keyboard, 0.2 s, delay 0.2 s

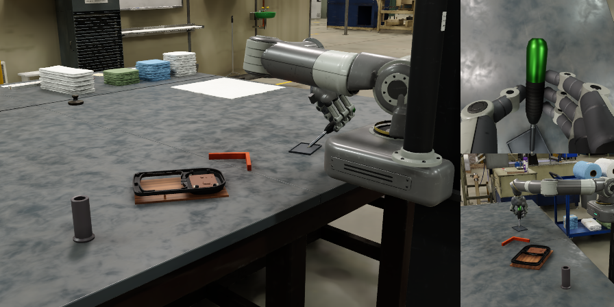R 370 457 1841, 42 87 26, 52 0 -85, 24, tips 0 -28 175, 30 19 177, 0 19 178, -30 19 178. Base. Camera 542, 0 30 95, 100 1 0

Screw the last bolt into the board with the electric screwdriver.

> a6 s3 x15
